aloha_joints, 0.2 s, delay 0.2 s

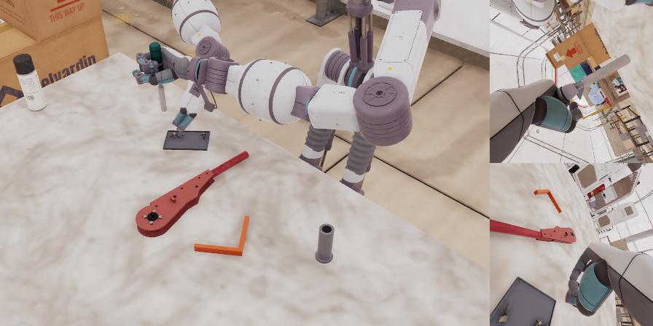R joints 43 69 -72 133 -1 -62 42, 488 -274 867, 30 -38 -87, 84 55 5, 0, tips 25 49 133, 27 68 135, 9 55 84. L joints 86 28 -96 111 -44 -22 31, 651 -239 1162, 88 -48 0, 48 87 -9, 0, tips 47 -76 128, 29 -50 81, 8 -50 80. Torso joints 547. Base. Camera 1337 900 1970, -52 -54 -66, -70 71 -3
[1.510, 0.485, -1.678, 1.945, -0.763, -0.390, 0.546, 0.00, 0.047, -0.076, 0.128, 0.029, -0.050, 0.081, 0.008, -0.050, 0.080, 0.745, 1.202, -1.265, 2.325, -0.016, -1.080, 0.741, 0.00, 0.025, 0.049, 0.133, 0.027, 0.068, 0.135, 0.009, 0.055, 0.084, 0.547, 0.000, 0.000, 0.000]

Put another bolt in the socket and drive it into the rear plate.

[1.522, 0.486, -1.683, 1.949, -0.749, -0.393, 0.544, 0.00, 0.046, -0.079, 0.127, 0.030, -0.058, 0.074, 0.008, -0.054, 0.077, 0.788, 1.226, -1.312, 2.325, -0.120, -0.932, 0.559, 0.00, 0.027, 0.063, 0.126, 0.031, 0.054, 0.126, 0.009, 0.055, 0.082, 0.546, 0.000, 0.000, 0.000]
